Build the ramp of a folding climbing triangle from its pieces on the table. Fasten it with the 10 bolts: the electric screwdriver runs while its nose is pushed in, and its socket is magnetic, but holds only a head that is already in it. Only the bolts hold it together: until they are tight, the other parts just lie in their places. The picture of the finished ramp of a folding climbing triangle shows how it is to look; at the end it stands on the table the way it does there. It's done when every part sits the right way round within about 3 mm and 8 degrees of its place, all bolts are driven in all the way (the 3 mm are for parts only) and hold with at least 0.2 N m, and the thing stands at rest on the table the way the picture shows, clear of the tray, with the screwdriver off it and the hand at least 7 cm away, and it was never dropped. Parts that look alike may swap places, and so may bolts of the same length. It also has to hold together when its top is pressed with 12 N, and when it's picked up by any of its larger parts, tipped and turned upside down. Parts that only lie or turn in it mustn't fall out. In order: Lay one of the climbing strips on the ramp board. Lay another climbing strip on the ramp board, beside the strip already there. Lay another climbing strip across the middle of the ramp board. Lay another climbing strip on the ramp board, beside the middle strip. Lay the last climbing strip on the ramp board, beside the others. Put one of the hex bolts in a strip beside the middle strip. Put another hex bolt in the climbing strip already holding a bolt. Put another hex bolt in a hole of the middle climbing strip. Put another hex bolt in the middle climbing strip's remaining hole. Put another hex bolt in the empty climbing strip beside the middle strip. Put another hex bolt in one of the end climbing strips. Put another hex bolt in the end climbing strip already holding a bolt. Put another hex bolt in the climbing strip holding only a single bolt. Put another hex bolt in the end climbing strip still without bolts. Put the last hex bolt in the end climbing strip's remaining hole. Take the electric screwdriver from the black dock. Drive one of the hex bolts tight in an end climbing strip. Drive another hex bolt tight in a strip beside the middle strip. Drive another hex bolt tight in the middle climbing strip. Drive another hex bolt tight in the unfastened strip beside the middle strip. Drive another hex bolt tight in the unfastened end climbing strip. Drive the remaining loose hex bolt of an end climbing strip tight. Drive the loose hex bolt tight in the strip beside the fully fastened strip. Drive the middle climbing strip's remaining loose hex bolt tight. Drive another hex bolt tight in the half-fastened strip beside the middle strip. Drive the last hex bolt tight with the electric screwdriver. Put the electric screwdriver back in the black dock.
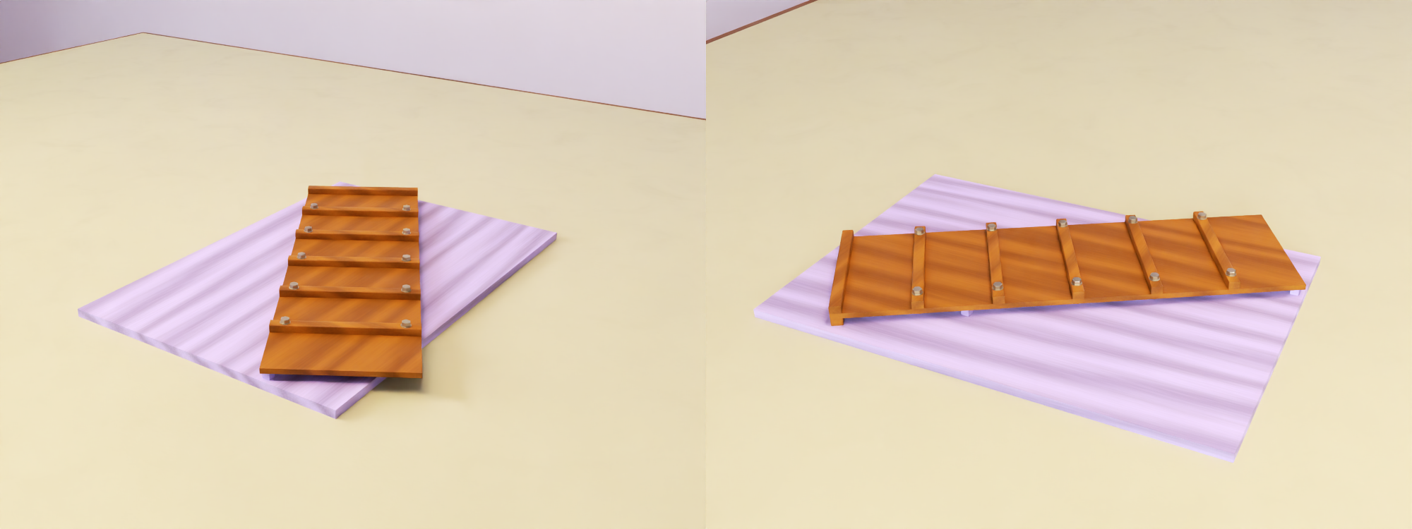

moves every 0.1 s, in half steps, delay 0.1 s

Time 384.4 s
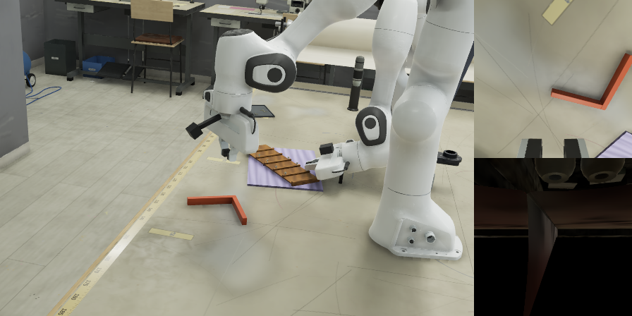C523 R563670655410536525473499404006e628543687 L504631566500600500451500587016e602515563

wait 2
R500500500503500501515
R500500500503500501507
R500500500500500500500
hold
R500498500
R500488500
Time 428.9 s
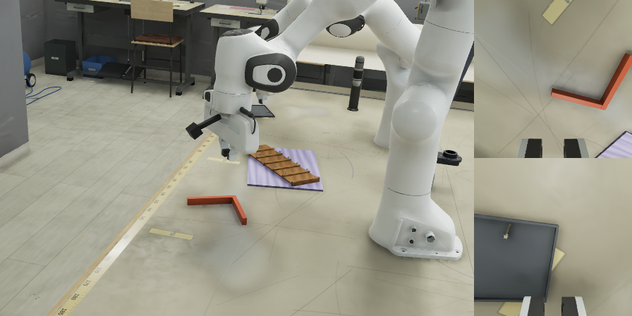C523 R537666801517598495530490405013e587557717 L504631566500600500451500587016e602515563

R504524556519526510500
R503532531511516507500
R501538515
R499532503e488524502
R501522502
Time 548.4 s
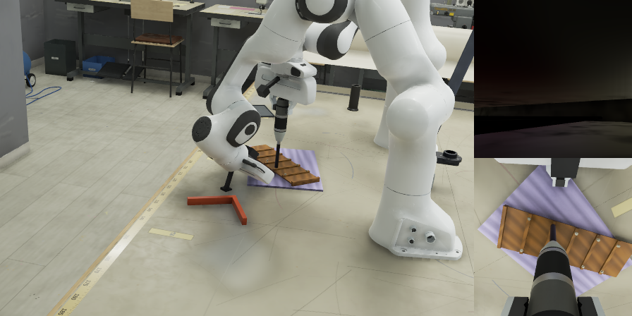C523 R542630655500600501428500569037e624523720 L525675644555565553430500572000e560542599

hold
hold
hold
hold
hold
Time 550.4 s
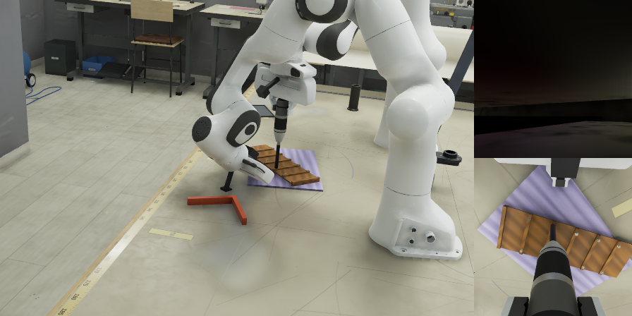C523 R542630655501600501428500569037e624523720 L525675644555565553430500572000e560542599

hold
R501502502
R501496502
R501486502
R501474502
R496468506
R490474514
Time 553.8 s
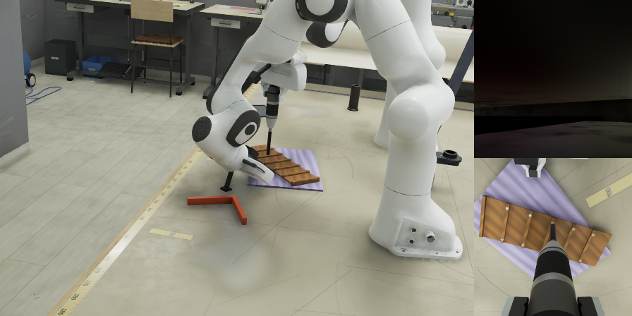C523 R535623667500600501428500569037e626521725 L525675644555565553430500572000e560542599

R502512499
R500516500
R500514500
R500508500
R500502500
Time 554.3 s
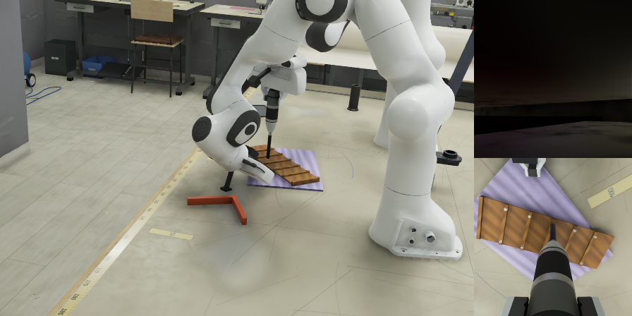C523 R536627667500600501428500569037e625522724 L525675644555565553430500572000e560542599

R498500501
R498502501
R499502498
R499502498
R500502500
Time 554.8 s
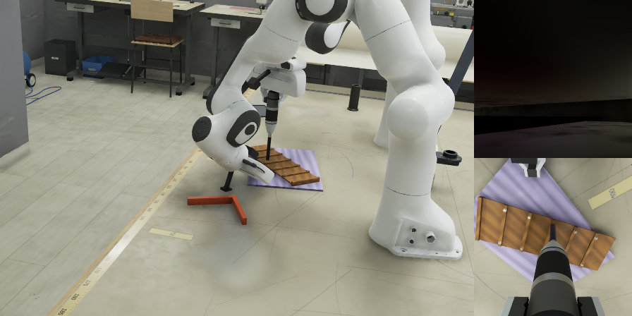C523 R535628667500600500428500569037e624522724 L525675644555565553430500572000e560542599

R500502500
R500504500
R502506499
R502508499
R502508499
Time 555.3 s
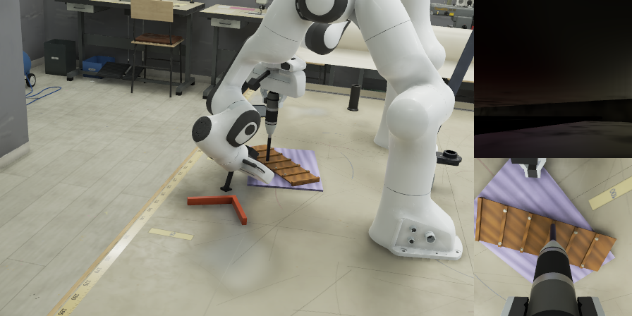C523 R535628667500600501428500569037e624522724 L525675644555565553430500572000e560542599

hold
hold
hold
hold
hold
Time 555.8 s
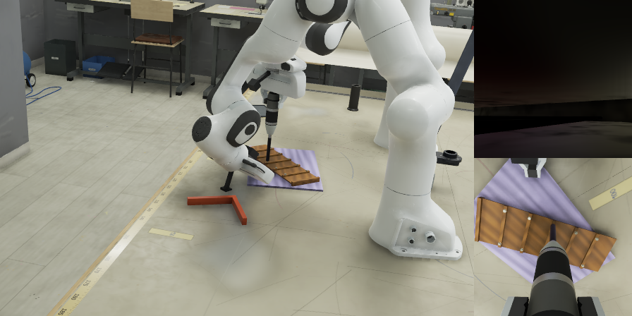C523 R536629666500600501428500569037e624522724 L525675644555565553430500572000e560542599

R501508502
hold
R500508500
hold
R502508499
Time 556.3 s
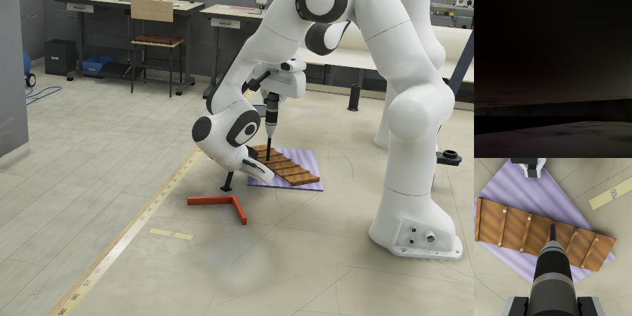C523 R535629667501600501428500569037e624522723 L525675644555565553430500572000e560542599

R503508501
hold
R501510502
hold
hold
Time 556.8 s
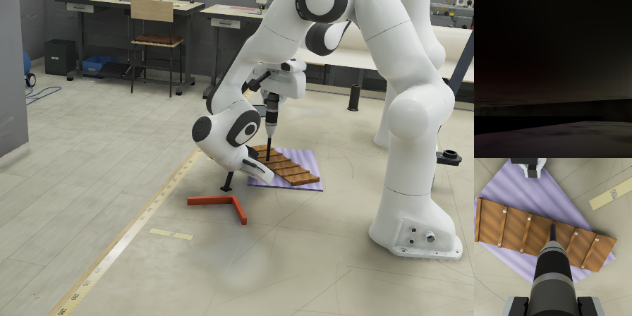C523 R535629666500600501428500569037e624522723 L525675644555565553430500572000e560542599

hold
hold
R501510502
hold
R503510501
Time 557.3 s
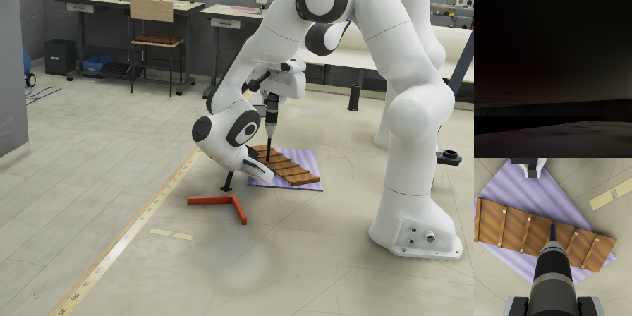C523 R535629666500600501428500569037e623522723 L525675644555565553430500572000e560542599

R503510501
R502510499
hold
hold
hold
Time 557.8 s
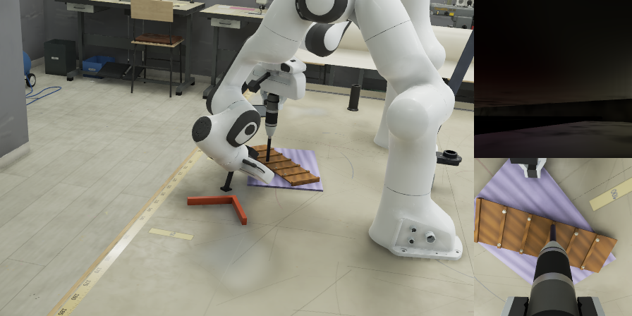C523 R535630666500600501428500569037e623522723 L525675644555565553430500572000e560542599

hold
R501510502
hold
hold
hold
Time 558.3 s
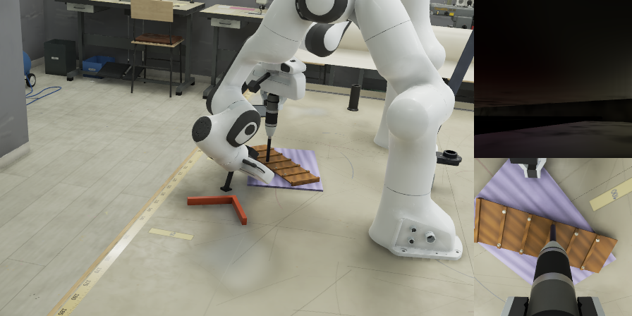C523 R535630666500600501428500569037e623522723 L525675644555565553430500572000e560542599

hold
hold
hold
hold
hold
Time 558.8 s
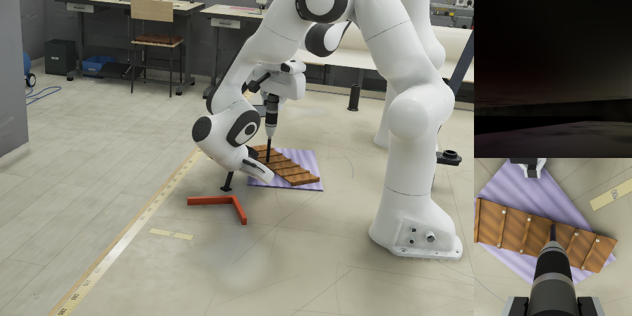C523 R535630666500600501428500569037e623522723 L525675644555565553430500572000e560542599

hold
hold
hold
hold
hold
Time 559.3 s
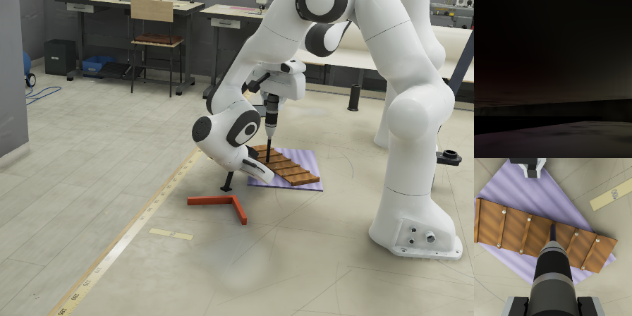C523 R535630666500600501428500569037e623522723 L525675644555565553430500572000e560542599

hold
hold
hold
hold
hold
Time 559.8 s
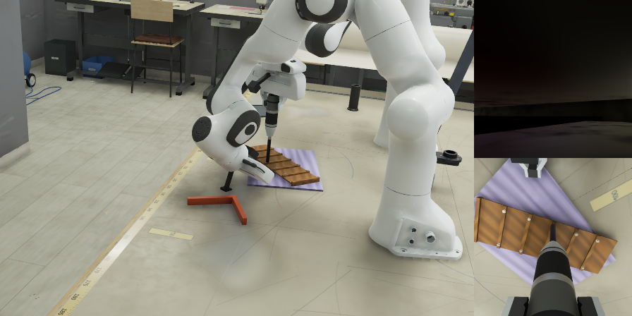C523 R535630666500600501427500569037e623522723 L525675644555565553430500572000e560542599

R502506499
R502502499
R500494500
R501484502
R500474504
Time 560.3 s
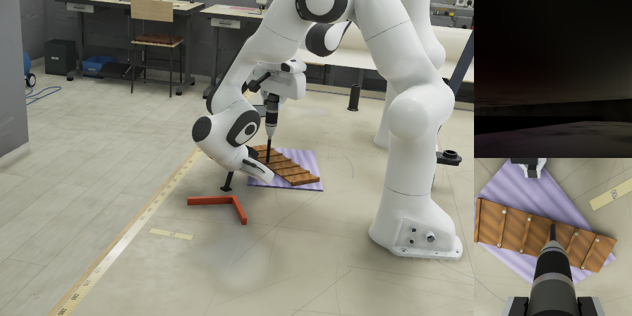C523 R535629666500600501428500569037e624522724 L525675644555565553430500572000e560542599

R495470508
R487478518
R479486536
R473488547
R476492543
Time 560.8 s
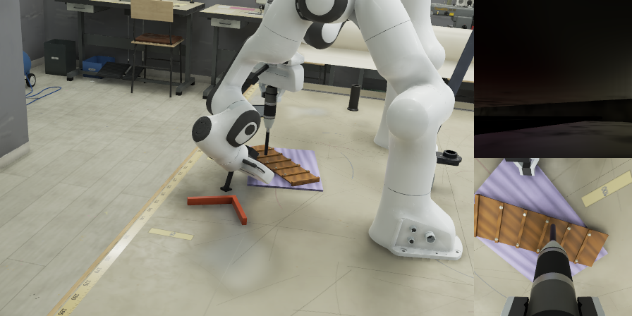C523 R532624672500600501428500569037e625521726 L525675644555565553430500572000e560542599

R483494530
R492496514
hold
R500498500
hold
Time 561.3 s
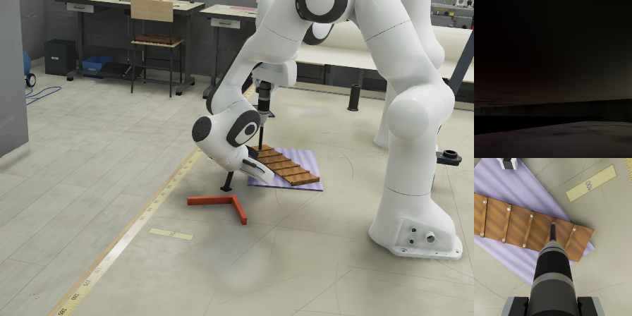C523 R530623677500600501428500569037e625521727 L525675644555565553430500572000e560542599

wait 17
R498504501
R498510501
R498514501
R498514501
R498510501
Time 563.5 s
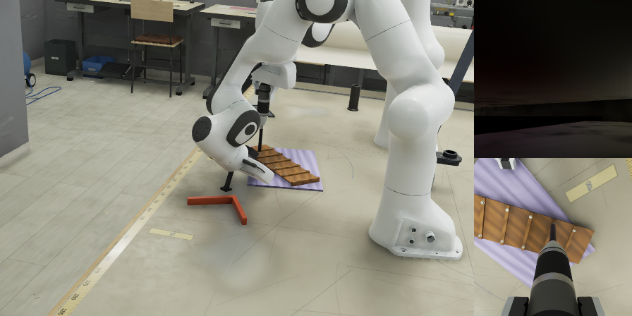C523 R529626677500600501428500569037e623522726 L525675644555565553430500572000e560542599

R500506500
R500504500
R500504500
R500504500
R500508500
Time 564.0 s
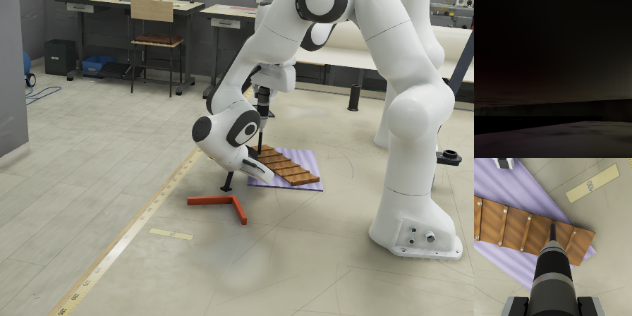C523 R529628677500600501428500569037e623522726 L525675644555565553430500572000e560542599

R500506500
R501508502
hold
hold
hold
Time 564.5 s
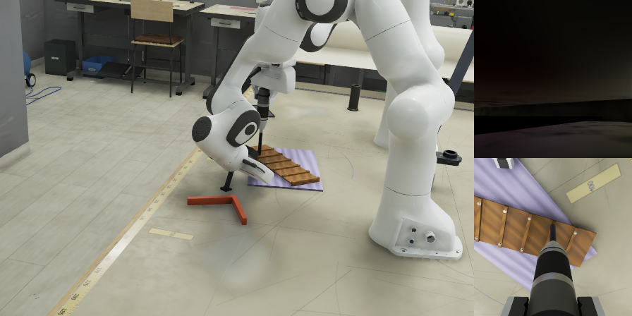C523 R529629677501600500428500569037e622522726 L525675644555565553430500572000e560542599

R500506500
hold
R502506499
R502508499
hold
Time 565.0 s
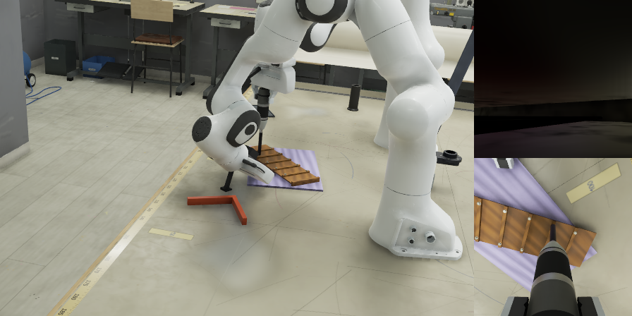C523 R529629677500600501428500569037e622522726 L525675644555565553430500572000e560542599

R500508500498500501500
hold
R500508500
hold
R502508499
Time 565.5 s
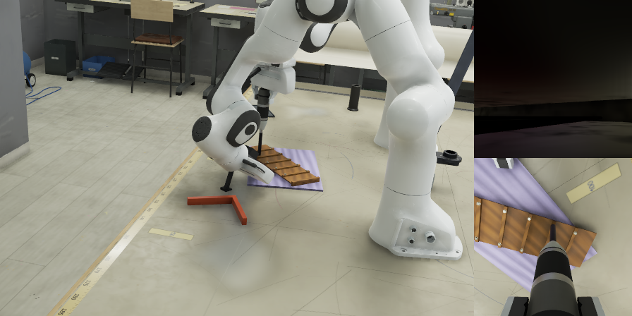C523 R529629677501600501428500569037e622522726 L525675644555565553430500572000e560542599

hold
R502508499
hold
hold
R503508501
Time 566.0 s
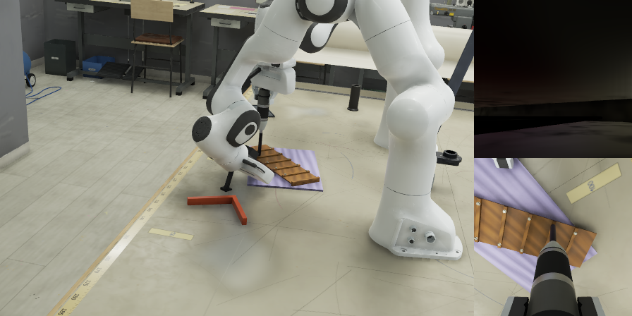C523 R529629677500600501428500569037e622522726 L525675644555565553430500572000e560542599

hold
R500510500
R500510500
hold
hold
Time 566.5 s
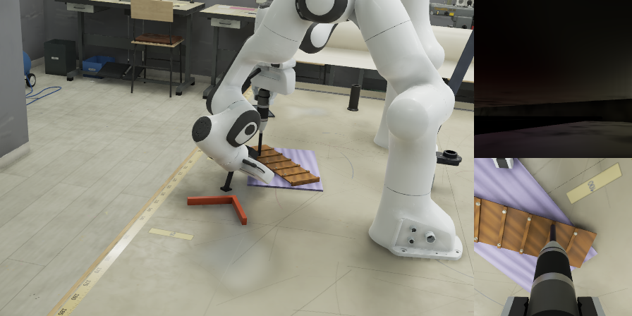C523 R529629677501600501428500569037e622522726 L525675644555565553430500572000e560542599

hold
R500510500
hold
hold
R502508499
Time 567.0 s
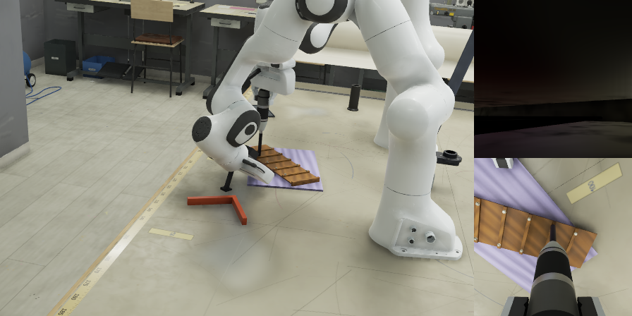C523 R529630677501600501428500569037e622522726 L525675644555565553430500572000e560542599

hold
hold
hold
hold
hold
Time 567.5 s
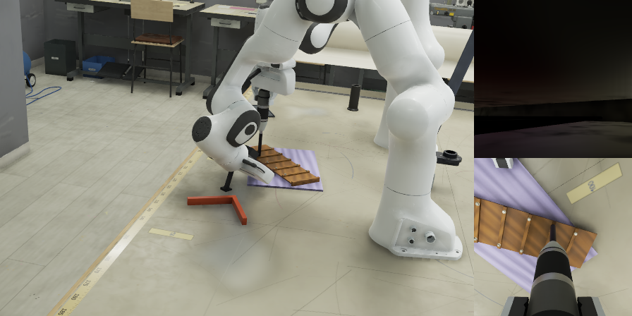C523 R529630677501600501428500569037e622522726 L525675644555565553430500572000e560542599

hold
hold
hold
hold
hold
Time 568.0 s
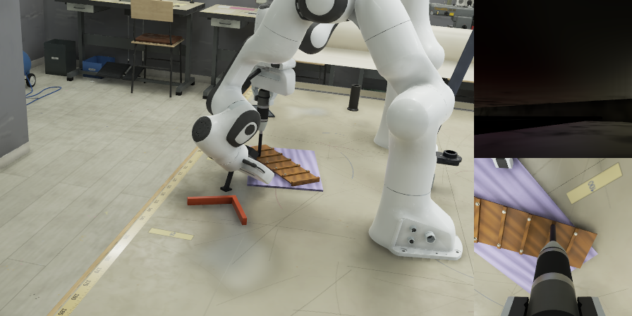C523 R529630677501600501428500569037e622522726 L525675644555565553430500572000e560542599

hold
hold
hold
hold
hold
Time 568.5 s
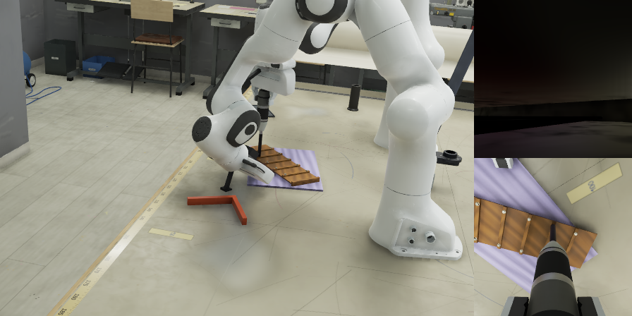C523 R529630677500600501427500568037e622522726 L525675644555565553430500572000e560542599

hold
hold
hold
R500504500
R502498499
R502488499
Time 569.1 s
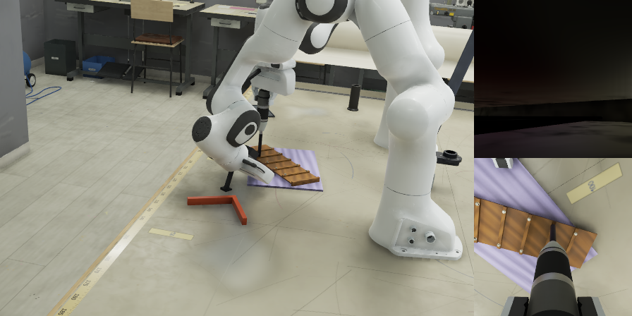C523 R529630677501600501428500569037e622522726 L525675644555565553430500572000e560542599

R502478499
R497470503
R492474512
R483484530
R473486548
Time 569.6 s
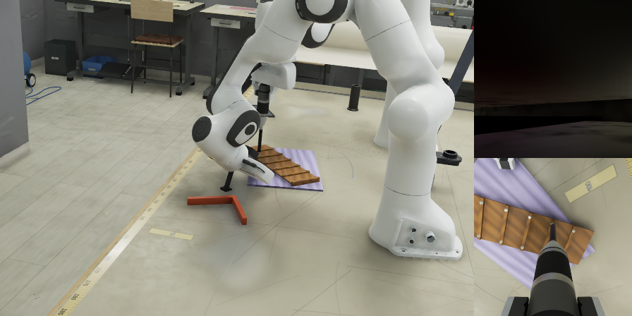C523 R528625679500600500428500569037e624521728 L525675644555565553430500572000e560542599

R472488551
R478494538
R488496519
R495498508
hold
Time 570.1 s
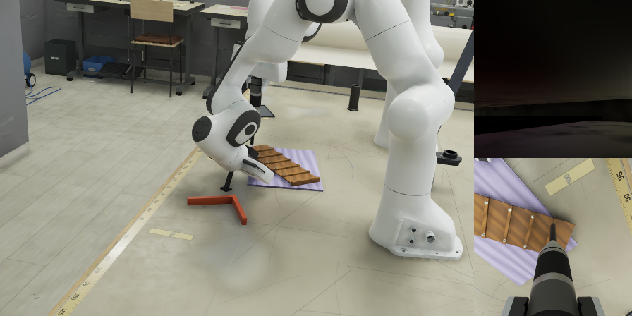C523 R523623689500600500428500569037e623521729 L525675644555565553430500572000e560542599

hold
hold
hold
hold
hold
hold
R498498501
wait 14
R500500500
R502504499
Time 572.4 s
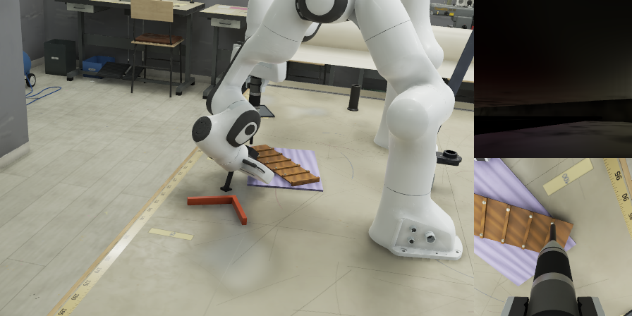C523 R523623689500600500428500569037e623521729 L525675644555565553430500572000e560542599

R502510499
R502514499
R504514499
R502508499
R499502498
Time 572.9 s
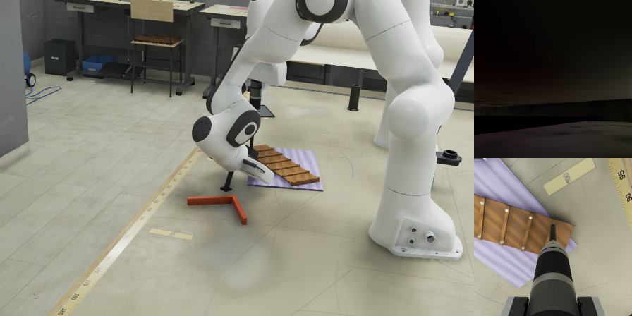C523 R523627688500600500428500569037e622522729 L525675644555565553430500572000e560542599

R499500498
R500500500
R500502500
R498504501
R500504500
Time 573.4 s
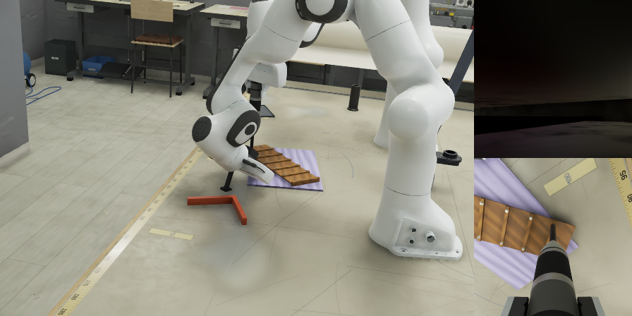C523 R523628688500600500428500569037e621522729 L525675644555565553430500572000e560542599

R501506502
R501508502
R501510502
hold
R501508502
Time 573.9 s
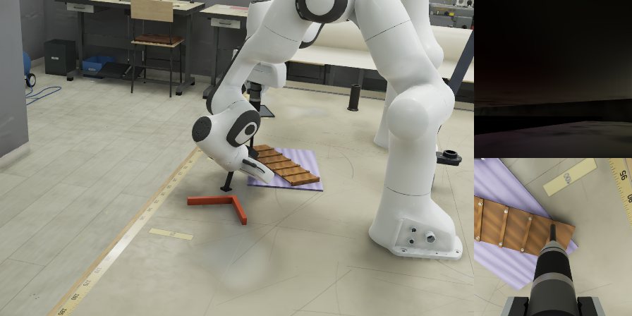C523 R523628688500600500428500569037e621522728 L525675644555565553430500572000e560542599

R501508502
hold
R502508499
R501508497
R500510500
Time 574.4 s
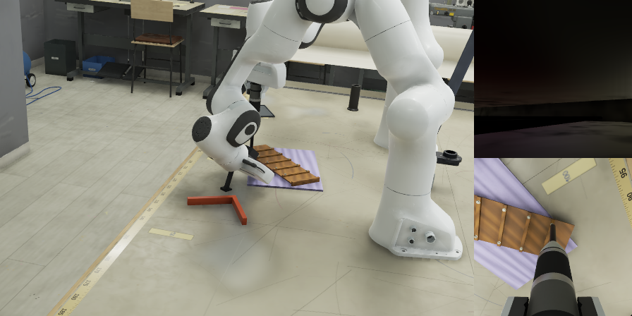C523 R523628688501600500428500569037e621522728 L525675644555565553430500572000e560542599

hold
R502508499
hold
hold
hold
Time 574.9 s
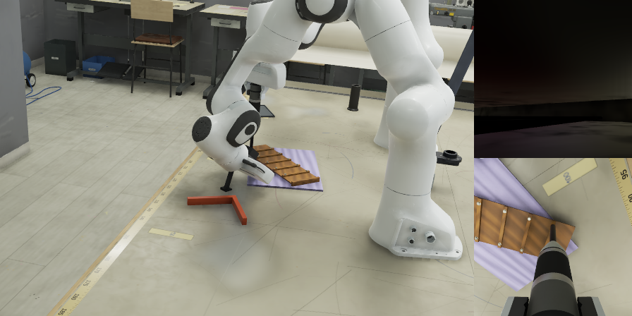C523 R523629689500600500428500569037e621522728 L525675644555565553430500572000e560542599

hold
hold
R501508502
hold
R500508500
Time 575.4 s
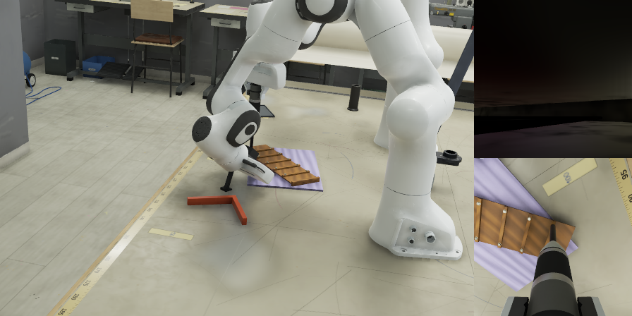C523 R523629689500600500428500569037e620522728 L525675644555565553430500572000e560542599

R502508499
hold
R502508499
hold
hold
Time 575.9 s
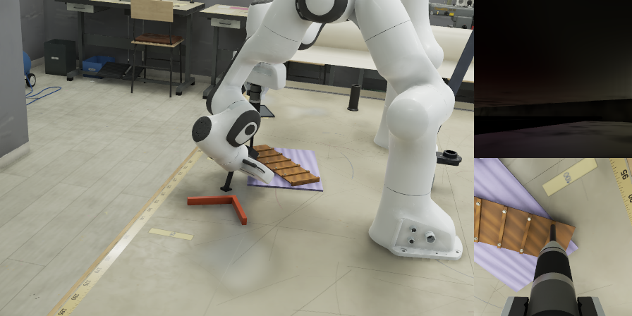C523 R523629688500600500428500569037e620523728 L525675644555565553430500572000e560542599

hold
R500508500
R501510502
hold
hold
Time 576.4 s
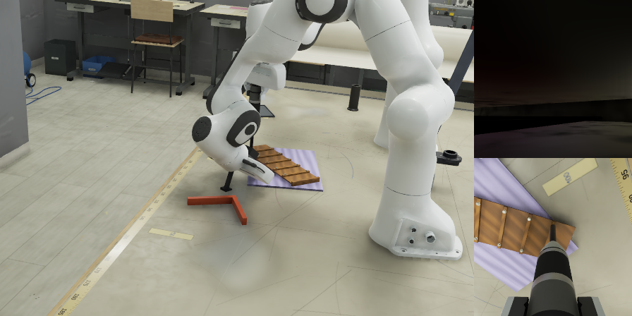C523 R523630689500600500428500569037e620523728 L525675644555565553430500572000e560542599

hold
R502508499
hold
hold
hold
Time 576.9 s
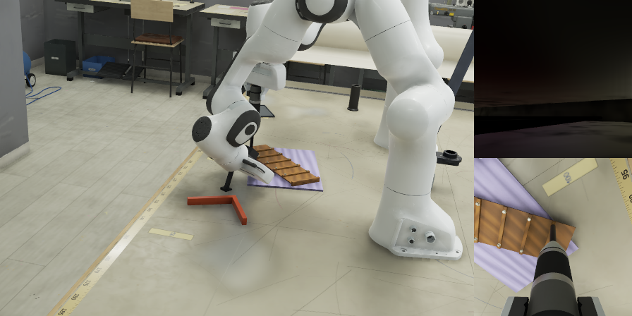C523 R523630689500600500428500569037e620523728 L525675644555565553430500572000e560542599

hold
hold
hold
hold
hold
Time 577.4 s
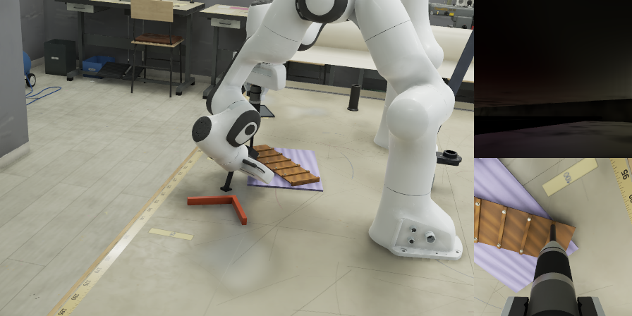C523 R523630689500600500428500569037e620523728 L525675644555565553430500572000e560542599

hold
hold
hold
hold
hold
